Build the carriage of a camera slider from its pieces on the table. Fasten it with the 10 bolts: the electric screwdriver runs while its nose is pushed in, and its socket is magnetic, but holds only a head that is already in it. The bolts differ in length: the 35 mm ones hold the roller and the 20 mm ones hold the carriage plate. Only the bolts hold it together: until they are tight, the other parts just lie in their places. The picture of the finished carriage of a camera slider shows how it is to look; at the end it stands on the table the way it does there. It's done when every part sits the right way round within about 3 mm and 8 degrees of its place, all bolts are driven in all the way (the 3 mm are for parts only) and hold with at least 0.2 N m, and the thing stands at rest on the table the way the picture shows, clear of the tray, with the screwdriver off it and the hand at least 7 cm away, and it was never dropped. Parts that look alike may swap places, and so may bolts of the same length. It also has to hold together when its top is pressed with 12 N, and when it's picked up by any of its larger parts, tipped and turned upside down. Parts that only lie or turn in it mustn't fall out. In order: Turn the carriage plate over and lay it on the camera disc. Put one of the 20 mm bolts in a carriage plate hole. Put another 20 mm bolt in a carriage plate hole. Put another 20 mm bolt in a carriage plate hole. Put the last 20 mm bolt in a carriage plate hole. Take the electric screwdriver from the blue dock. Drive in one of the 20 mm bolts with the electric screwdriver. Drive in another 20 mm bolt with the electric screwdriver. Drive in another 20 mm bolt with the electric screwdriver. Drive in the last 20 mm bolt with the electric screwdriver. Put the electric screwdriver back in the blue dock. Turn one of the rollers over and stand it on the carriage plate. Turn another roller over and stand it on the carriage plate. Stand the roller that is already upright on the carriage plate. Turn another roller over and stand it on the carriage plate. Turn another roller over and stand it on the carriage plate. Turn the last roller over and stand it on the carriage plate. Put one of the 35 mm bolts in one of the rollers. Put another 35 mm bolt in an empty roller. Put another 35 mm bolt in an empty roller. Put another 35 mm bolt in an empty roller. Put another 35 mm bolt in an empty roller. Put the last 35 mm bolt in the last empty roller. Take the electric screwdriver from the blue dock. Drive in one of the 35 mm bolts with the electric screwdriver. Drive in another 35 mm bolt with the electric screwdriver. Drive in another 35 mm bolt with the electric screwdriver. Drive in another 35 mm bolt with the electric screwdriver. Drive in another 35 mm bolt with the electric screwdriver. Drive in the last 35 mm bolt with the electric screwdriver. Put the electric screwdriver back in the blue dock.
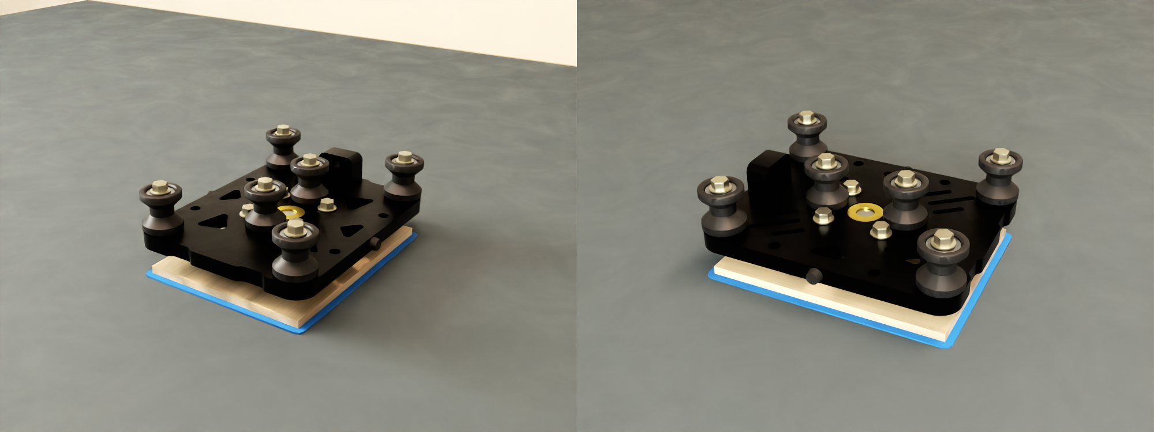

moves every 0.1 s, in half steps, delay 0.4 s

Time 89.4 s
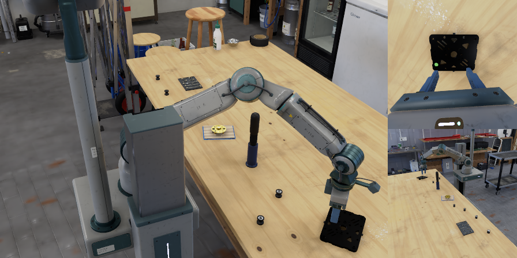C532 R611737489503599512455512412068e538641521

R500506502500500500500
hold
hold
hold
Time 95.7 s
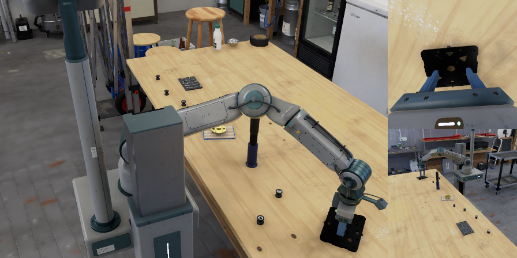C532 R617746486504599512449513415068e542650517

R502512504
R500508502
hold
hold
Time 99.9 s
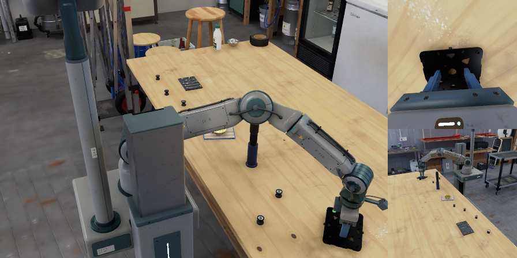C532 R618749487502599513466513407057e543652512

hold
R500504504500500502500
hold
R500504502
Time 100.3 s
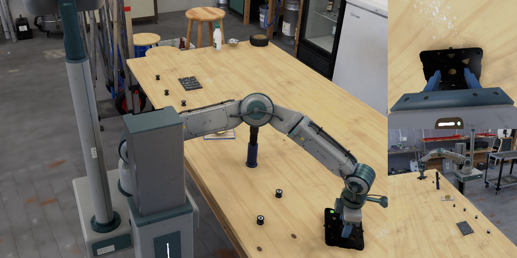C532 R618749487501599513477513403058e543653511

hold
hold
hold
hold
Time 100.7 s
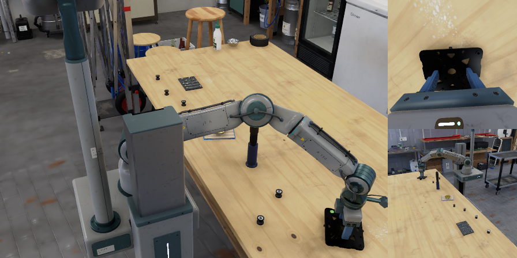C532 R617749487500599514479513403068e543653510

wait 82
R500500502
R500494502
R500476502498500500500
R500456500496500500500
R500436504492500500500
R500422508488500503500
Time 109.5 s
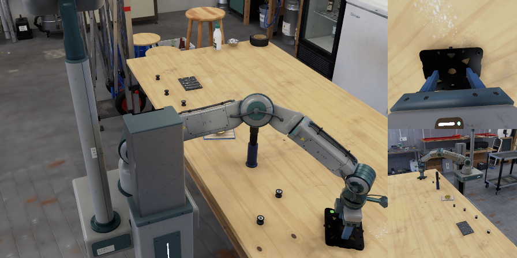C532 R617749487500599514479513403068e543653511

R499408512484500503500
R499400510480500505500
R499398510478500505500
R501400510478500505506
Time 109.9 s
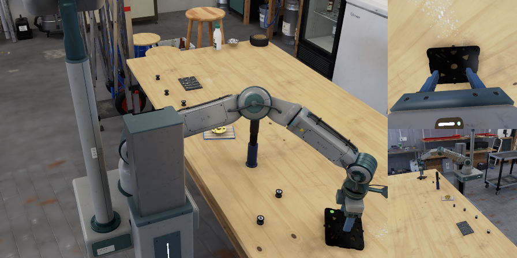C532 R617740488500600510479509403068e542648513

R499408512476502505500
R499416512474502505516
R497432516470500508500
R499446518466500508513
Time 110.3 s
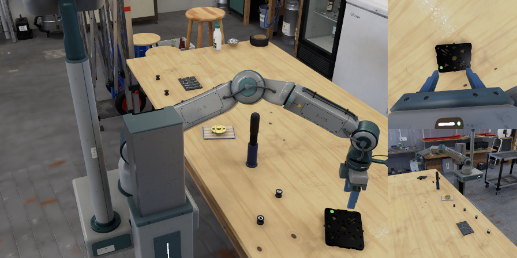C532 R617722490497600498478497402068e538640520

R499456520464500508500
R499462520464500508509
R497470520462500508500
R497480520462502508500
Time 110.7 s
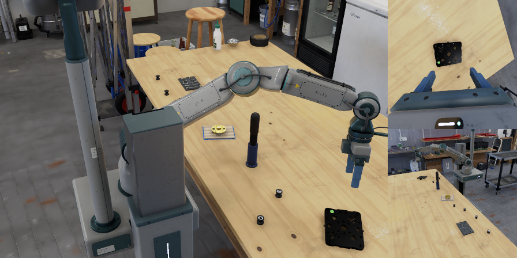C532 R617703493492597476478475406098e535636528

R499494520462502508500
R499506518462500508500
R497518520462500508500
R497524522462500506500
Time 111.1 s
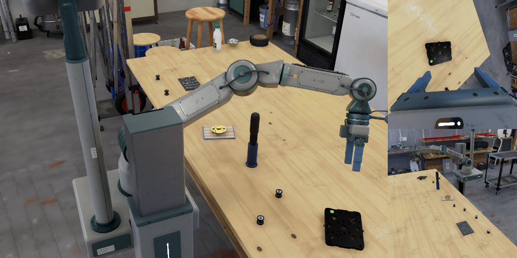C532 R616697496488589455480454414108e535640537

R499534520464500506500e506570544
R497544520464500508500
R497558520464500508500
R499570518466500506500
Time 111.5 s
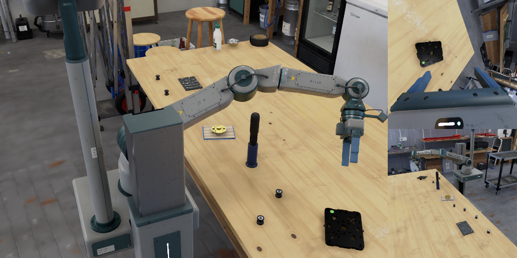C532 R616699500482570431483429432108e536649546

R499580516468502506500
R499588516470500506500
R499586512476500505500
R496578506482500503500
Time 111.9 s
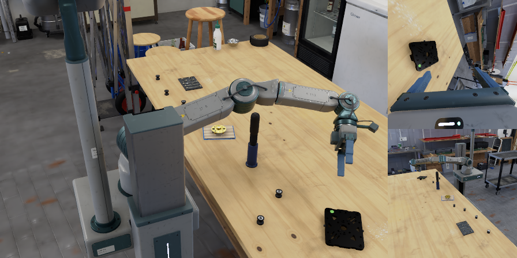C532 R615709504480549415487413453108e538665554

R496564498490500503500
R498550496494500502500
R500532496
R500520494
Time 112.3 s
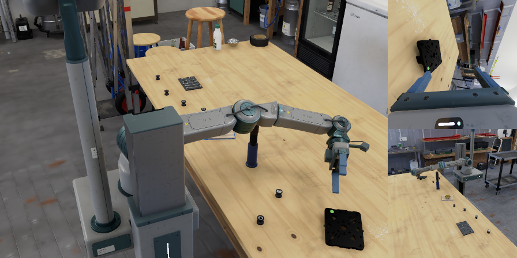C532 R615727506478531408490405471108e540685554

R498508496
R498504500
hold
hold
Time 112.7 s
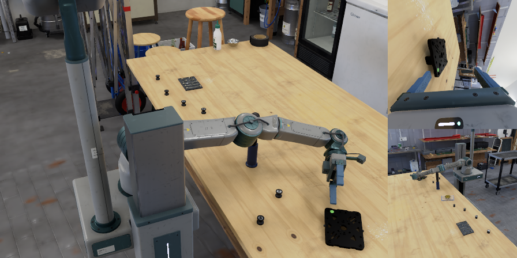C532 R615736505477527406491404474108e541695549

hold
hold
hold
hold
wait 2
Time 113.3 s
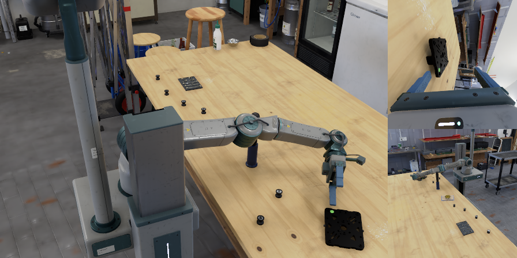C532 R615737505477527406491404474108e541696549

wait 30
R500500498
R500500494
R497502488
R497504484
R495506480
R495508474500500498500
R495508474
R495508474
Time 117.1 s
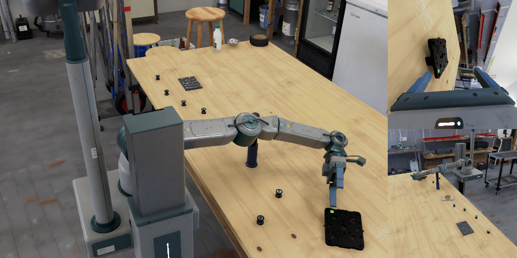C532 R614737503477527406491404474108e541695550

R495508474
R493506478
R495504484
hold
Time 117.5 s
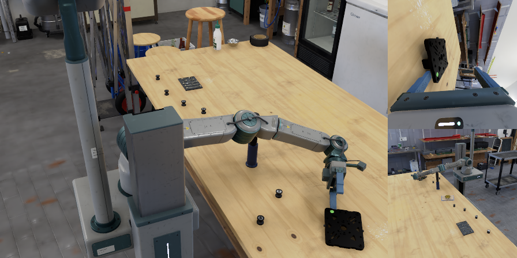C532 R613739498478527406490404474108e540694552

R500500496502500500487
R500498498506500500500
R498496496512500497468
R498496496518500495500
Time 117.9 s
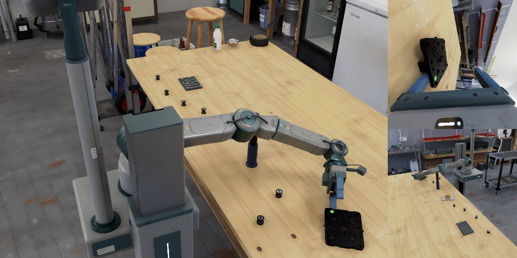C532 R612740495478527406490404474108e540693553

R498496496522500495465
R500496498526500495500
R500496498524500495481
R500498498520500495500
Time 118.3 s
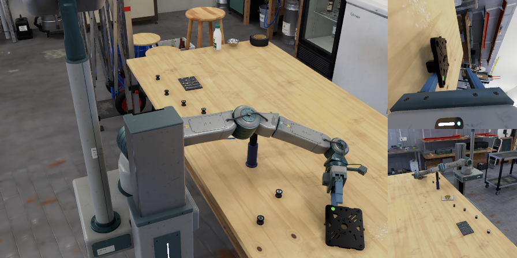C532 R612740494478531408489405470065e540691554

R500500498514500497500
hold
hold
R500500500500500500486
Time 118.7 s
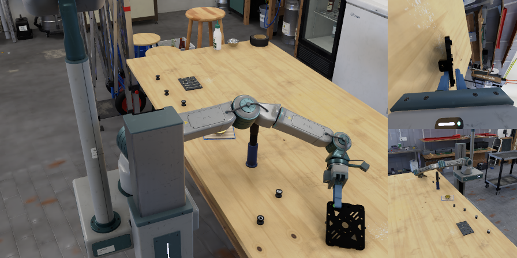C532 R612739494480549415486413453014e539681555

hold
R498500500
R498500500
hold
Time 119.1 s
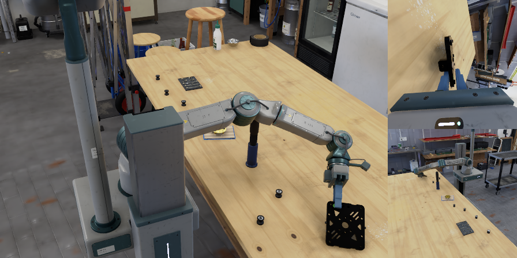C532 R612740494480553417485415450008e539678555

hold
hold
hold
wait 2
R498496498502502500500
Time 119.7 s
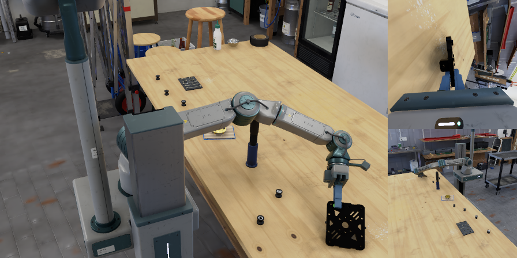C532 R612739494480552417485415450009e539678555

R498490496506502500500
R498480494510502497500
R495470490516500497500
R497460484522500495500e494438496
R495456478528500492500
R495456474532500490500
R492462472534500492500
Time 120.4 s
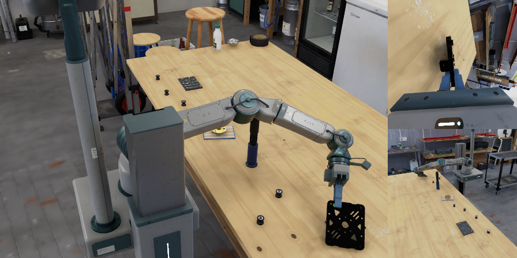C532 R612738493480556420484417446009e539674554

R492464468534500492500
R492470466534500492500
R492474466534500492500
R492476464536500492500
